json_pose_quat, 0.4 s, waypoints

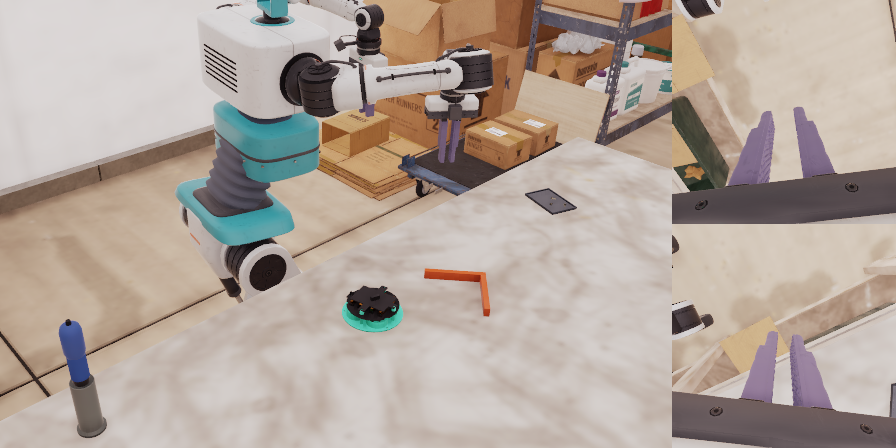R 491 -162 86, 0 0 -100, 90 -44 0, 16. L 409 93 148, 0 0 -100, 7 100 0, 24. Base. Camera -708 -1452 911, 47 72 -51, 84 -55 1
{"right": {"position": [0.491, -0.162, 0.086], "rotation": [0.000, -0.848, -0.530, 0.001], "gripper": 0.016}, "left": {"position": [0.409, 0.093, 0.148], "rotation": [0.002, 0.035, 0.999, -0.001], "gripper": 0.024}, "base": [0.000, 0.000, 0.000]}

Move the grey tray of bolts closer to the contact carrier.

{"right": {"position": [0.484, -0.182, 0.086], "rotation": [0.000, -0.857, -0.516, 0.000]}, "left": {"position": [0.412, 0.077, 0.149], "rotation": [0.001, 0.054, 0.999, 0.000]}, "base": [0.000, 0.000, -0.189]}
